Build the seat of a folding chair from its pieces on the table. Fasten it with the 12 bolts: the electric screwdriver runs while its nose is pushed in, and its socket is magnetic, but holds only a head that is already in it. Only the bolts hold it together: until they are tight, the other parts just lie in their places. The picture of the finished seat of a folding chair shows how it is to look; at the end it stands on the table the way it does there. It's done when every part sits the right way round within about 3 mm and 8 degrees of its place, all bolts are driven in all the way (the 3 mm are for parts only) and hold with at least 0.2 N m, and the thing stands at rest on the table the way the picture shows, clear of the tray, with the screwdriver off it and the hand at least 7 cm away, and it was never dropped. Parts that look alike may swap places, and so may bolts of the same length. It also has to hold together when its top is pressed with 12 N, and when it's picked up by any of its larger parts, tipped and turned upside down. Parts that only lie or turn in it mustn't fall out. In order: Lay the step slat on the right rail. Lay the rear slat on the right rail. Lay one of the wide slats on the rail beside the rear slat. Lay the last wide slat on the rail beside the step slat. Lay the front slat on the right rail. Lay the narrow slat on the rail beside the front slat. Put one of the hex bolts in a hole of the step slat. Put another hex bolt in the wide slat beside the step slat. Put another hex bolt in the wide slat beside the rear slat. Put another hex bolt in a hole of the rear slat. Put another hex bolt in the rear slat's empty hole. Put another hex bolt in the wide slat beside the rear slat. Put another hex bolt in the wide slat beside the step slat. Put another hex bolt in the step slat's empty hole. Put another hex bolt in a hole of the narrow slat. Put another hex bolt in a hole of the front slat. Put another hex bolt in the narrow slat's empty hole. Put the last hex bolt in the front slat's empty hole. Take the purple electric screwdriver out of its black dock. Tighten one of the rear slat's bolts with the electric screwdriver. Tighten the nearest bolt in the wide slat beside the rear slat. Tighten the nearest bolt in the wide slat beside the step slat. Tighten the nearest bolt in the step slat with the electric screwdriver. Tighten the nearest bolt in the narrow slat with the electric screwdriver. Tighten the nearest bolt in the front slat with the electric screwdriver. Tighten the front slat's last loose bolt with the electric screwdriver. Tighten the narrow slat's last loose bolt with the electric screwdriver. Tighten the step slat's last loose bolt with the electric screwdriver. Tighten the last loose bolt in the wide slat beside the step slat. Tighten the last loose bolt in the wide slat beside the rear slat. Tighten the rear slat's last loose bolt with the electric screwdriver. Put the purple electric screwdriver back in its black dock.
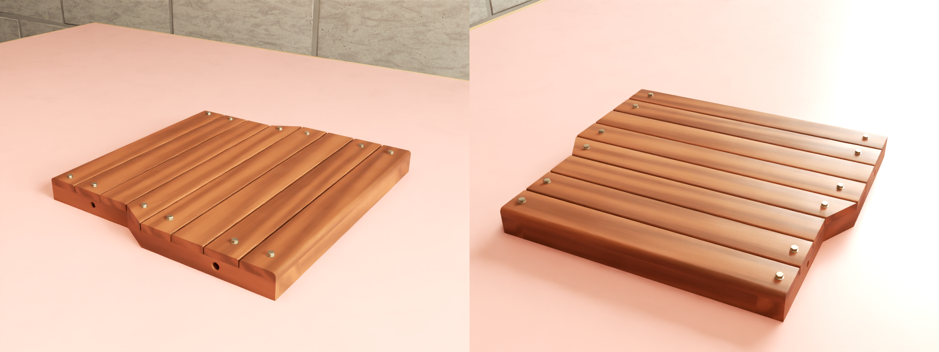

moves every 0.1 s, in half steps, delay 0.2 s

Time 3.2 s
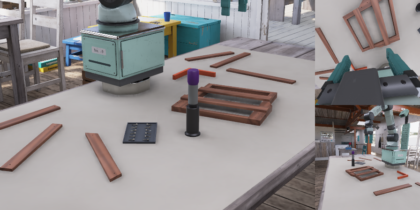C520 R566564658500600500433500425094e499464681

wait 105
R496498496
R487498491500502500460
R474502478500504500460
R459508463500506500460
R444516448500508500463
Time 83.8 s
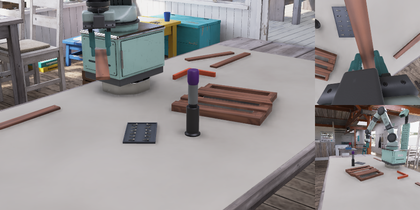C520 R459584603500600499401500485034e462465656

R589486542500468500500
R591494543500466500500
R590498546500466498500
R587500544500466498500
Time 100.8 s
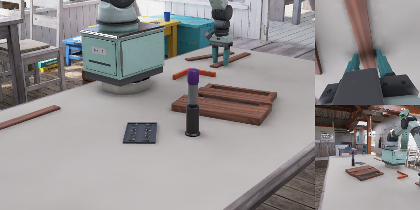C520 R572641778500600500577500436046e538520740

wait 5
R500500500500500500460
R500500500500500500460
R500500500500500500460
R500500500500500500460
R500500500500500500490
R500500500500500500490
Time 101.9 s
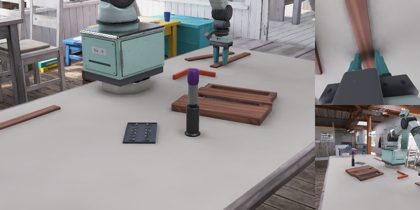C520 R572641778500600500577500436035e538519740

R500500500500500500490
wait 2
R500494500
R500486498
R500478498
R500474500
R500478500
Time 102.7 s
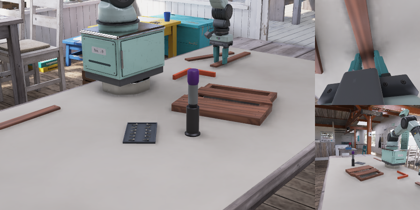C520 R572640778500600500577500436034e538518740

R500486500
R500494500
hold
hold
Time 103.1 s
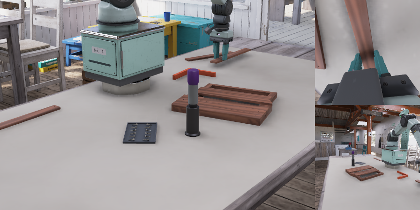C520 R572636778500600500577500436034e537515739

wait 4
R500498500
R500494498
R499490492502502500500
R498486474502506500500
R497482452500510500500
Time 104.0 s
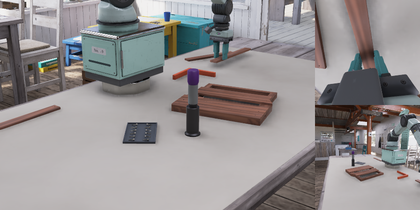C520 R572635778500600500577500436034e537514738

R495480428500516500500
R493480410500520500500
R491482398500522502500
R487486399500522502500
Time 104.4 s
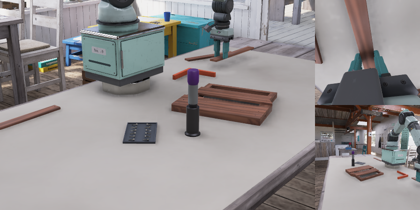C520 R572632769500600500572500431034e537508733

R484488395500524500500
R480490393498524500500
R478492397498526500500
R477492399500526500500
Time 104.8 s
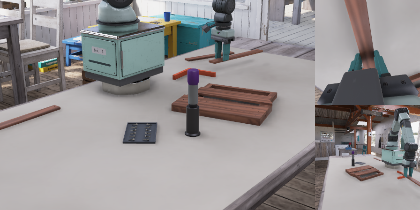C520 R569628747500600501559501419034e537499721

R472490398500528500500
R470490396500530502500
R469494400500530502500
R465496400500532500500
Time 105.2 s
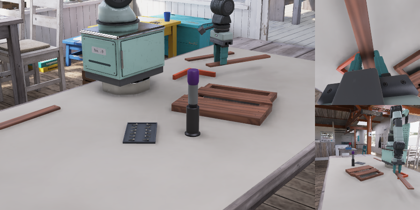C520 R565627728500600500545500411034e535493710

R461498403500532500500
R459496401500534500500
R461498403500536500500
R461500405498536500500
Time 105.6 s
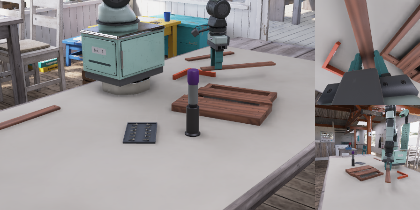C520 R558626706500600501523501403034e534489697

R463502408498536500500
R463504408500538500500
R468508414500536500500
R468510414500536500500
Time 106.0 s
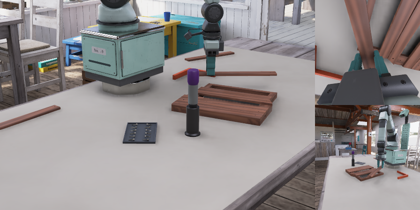C520 R549626683500600500494500400034e531487684

R470514414500536500500
R472518418500534500500
R479522435498526500500
R487522455498518500500
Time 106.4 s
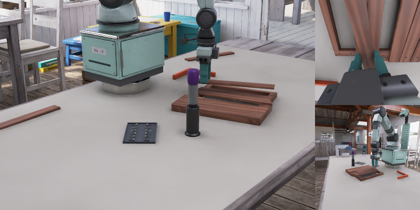C520 R542628665500600501467501405034e528489668

R494520474500510500500
R499514488500506498500
R500508496
hold
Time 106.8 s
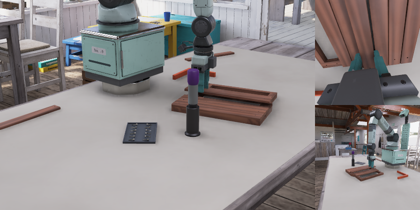C520 R539632655499600500454500411034e528493659

hold
hold
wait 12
R502502500500498502500
R502506500502498504500
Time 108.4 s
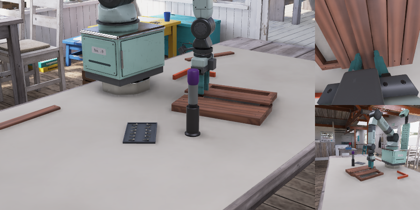C520 R539633654500600500453500412034e528494659

R502508498
R500508498
R500506498
R500504500
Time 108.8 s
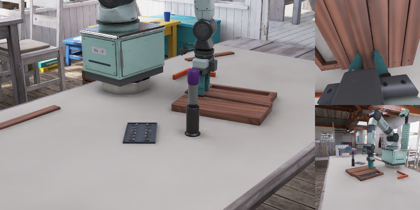C520 R539635654498600501454500411034e529495658

R500502500
R500502500
hold
hold
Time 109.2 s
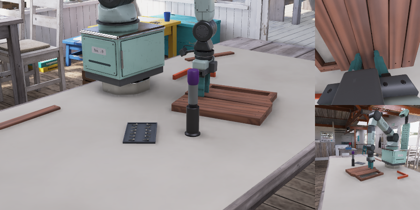C520 R539635653499600501454500411034e529496658

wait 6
R500500500500500500514
R500500500500500500512
hold
hold
hold
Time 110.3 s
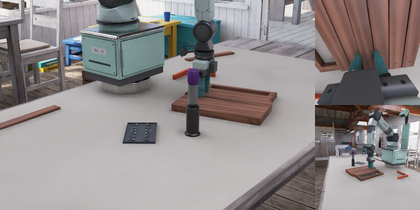C520 R539636653498600501453500412040e529496658

R498496500
R498490500
R496482502
R494474502
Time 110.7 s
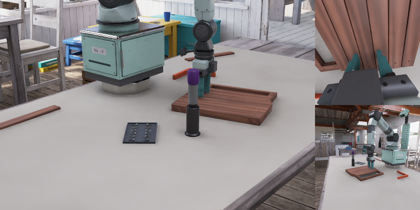C520 R539635653498600501453500412046e529496658

R492476503
R492480505
R494488504
hold
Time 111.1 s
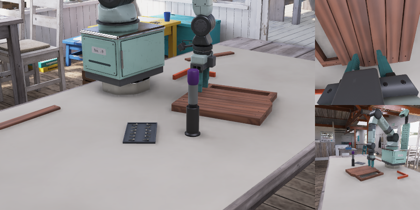C520 R538630654498600501453500411046e526492659

R500500500
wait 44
R498498498
R494494494500502500500
R483490485500506500500
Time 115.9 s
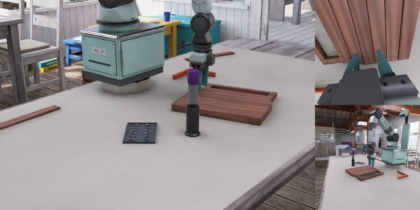C520 R537629654498600501453500411046e525490659

R468486472500514500500
R451486459500522500500
R436488445500530500500
R423488435500534500500
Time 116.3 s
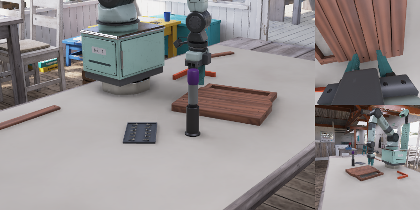C520 R532627650499600501447500415046e522488657

R417490436500536500500
R410492442500536500500
R408496447500536500500
R404498451498538500500
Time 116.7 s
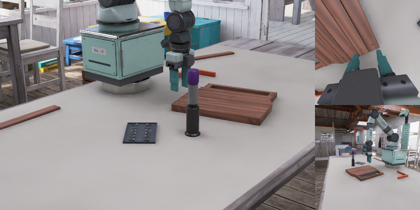C520 R518625639499600502430501429046e509485646

R405498457498538500500
R405498463500538502500
R401500469500538502500
R404502475500536500500
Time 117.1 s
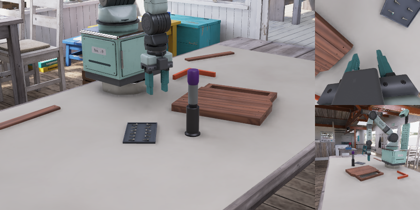C520 R496624627500600501411501453046e493484636

R402504479500536500500
R401506483498538500500
R401506487498538500500
R397504493500538500500
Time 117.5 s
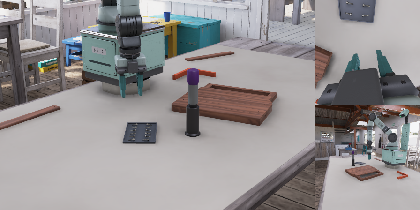C520 R475625622500600502402501479046e475484630

R396504500500538502500
R398504505500536502500
R401506511500536500500
R399508515500536500500
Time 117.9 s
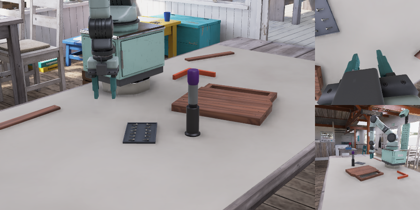C520 R453626620500600501400500507046e456486628

R399510519500536502500
R395512524498538502500
R400514529498536500500
R400516537500536500500
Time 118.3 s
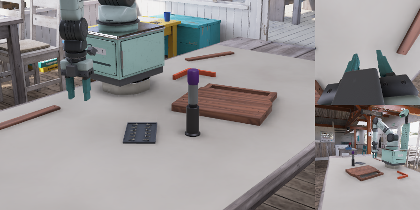C520 R432627624500600501406500534046e437487631

R407518539500536500500
R417520538500532502500
R432522533500524502500
R454522523500516500500
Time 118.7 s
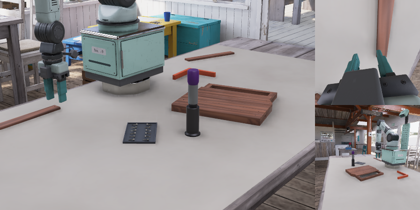C520 R414630630501600500416501555046e419491638

R473518514500510500500
R490512505
hold
hold
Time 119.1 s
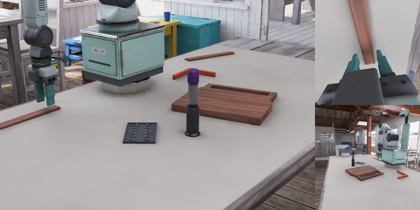C520 R403635636501600500425500566046e409495643

hold
hold
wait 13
R498502498
R496508494500502500500
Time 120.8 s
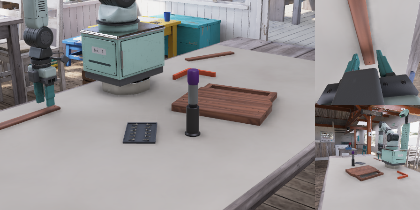C520 R403636636500600500425500566046e409496642

R495518490
R493526488
R489528487
R493518492
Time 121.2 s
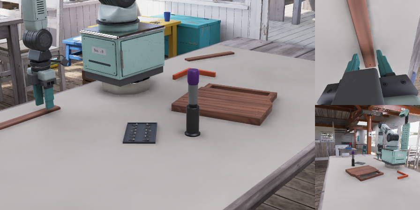C520 R402638634500600500425500566046e408498641

R498510496
hold
R500504500
R500504502
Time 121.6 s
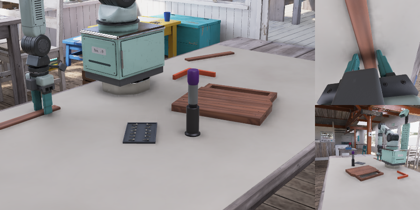C520 R401642633500600500425500566046e407502639

hold
hold
R500500500
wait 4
R500500500500500500460
R500500500500500500460
R500500500500500500460
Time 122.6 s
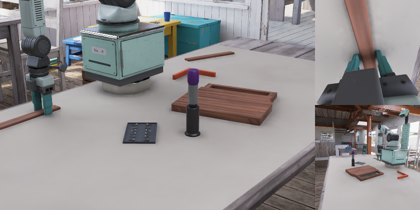C520 R401642633500600500425500566046e406502639

R500500500500500500465
hold
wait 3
R500496500
R500490498
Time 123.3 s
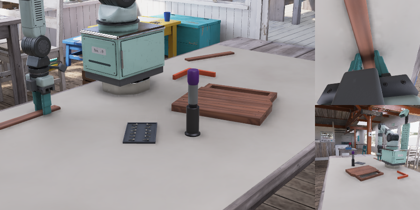C520 R400642633500600500425500566035e406502639

R500484498
R500476500
R500476502
R500480500
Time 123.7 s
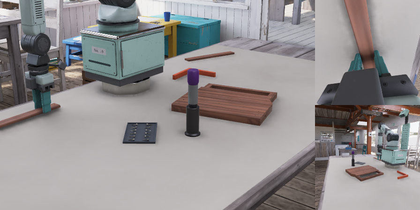C520 R400640633500600500425500566035e407501639

R500488500
hold
hold
hold
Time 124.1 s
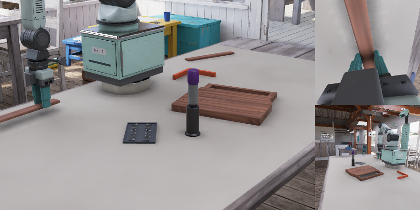C520 R401636633500600500425500566035e409497641

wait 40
R500494498
R500486498
R502472500
R506458500
R518442497500496500500
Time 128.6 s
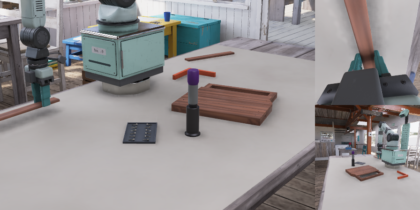C520 R400635633500600500425500566035e409496642

R532432494500492500500
R547424491500486500500
R559426490500484500500
R569424487500482500500
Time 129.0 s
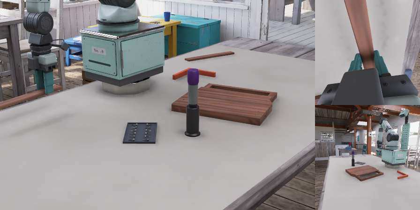C520 R405622632500600500423500563035e416485647

R573424489500480500500e571440543
R575424488500480500500
R575426488500480500500
R577428488500480498500
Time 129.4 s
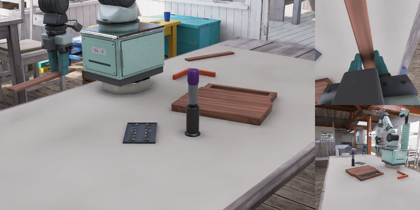C520 R420605630500600500414500552035e432472654

R580432492500478498500
R584434496500476500500
R584440500500474500500
R588444504502472498500
